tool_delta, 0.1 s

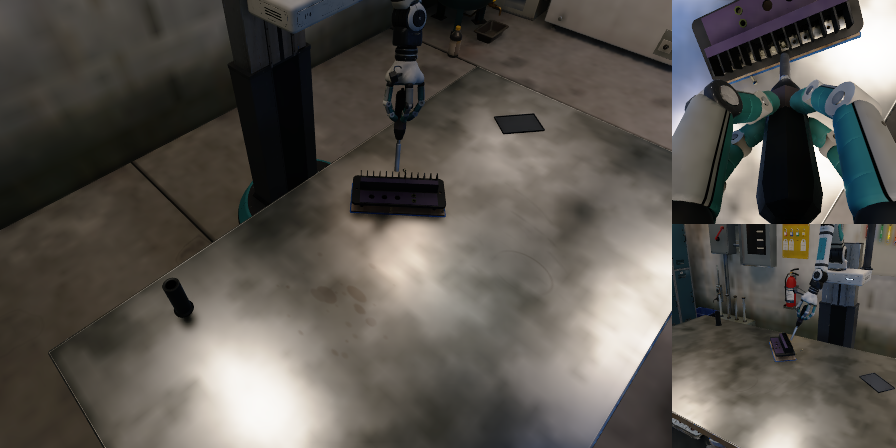R 176 759 1042, -2 92 -39, -20 38 90, 27, tips 0 -19 146, 20 -6 146, 13 18 146, -13 18 147, -19 -6 146. Base. Camera 973, -1 76 65, 100 1 0

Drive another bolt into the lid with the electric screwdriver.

R504490509498499500485t503520488i468518473m479468472r527476475l524504486 B500500500
